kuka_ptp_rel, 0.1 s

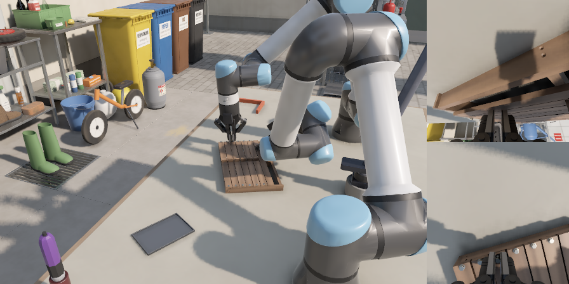R joints 20 18 115 128 94 99, 489 -142 814, -6 -10 -99, -98 -18 7, 6. L joints 60 35 121 194 121 34, 360 -110 811, 71 -20 -68, 26 97 -1, 8. Camera 72 1046 1454, 34 -82 -47, -93 -38 -2

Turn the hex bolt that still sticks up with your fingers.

R: PTP_REL {A1 0.08, A2 -0.24, A3 0.50, A4 0.78, A5 0.04, A6 0.59}
R: GRIP(0.0)
L: GRIP(8.5)
